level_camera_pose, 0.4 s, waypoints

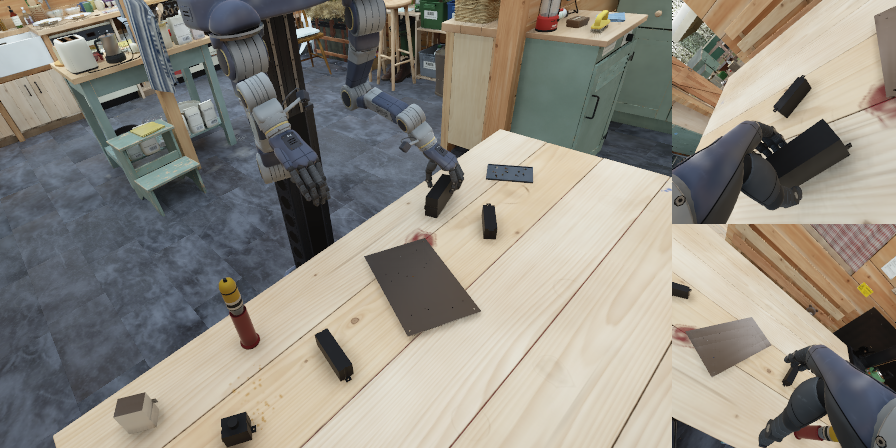R -123 511 787, 0 100 1, 67 1 -75, 96, tips 15 -12 123, 21 106 124, 4 106 125, -13 107 122, -28 104 102. L 251 744 1071, 0 100 0, -84 0 53, 58, tips 15 -10 125, 21 -82 125, 4 -83 125, -12 -83 122, -27 -82 110. Base. Camera 1562, -7 62 78, 99 12 0
R469628447500600501567501425096t500500500i500500500m500500500r500500500l500500500 L563686518500600500416500553058t500500500i500500500m500500500r500500500l500500500 B500500500

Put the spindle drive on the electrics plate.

L563686518500600500416500554021t500484500i500511500m500514500r500516500l500514499
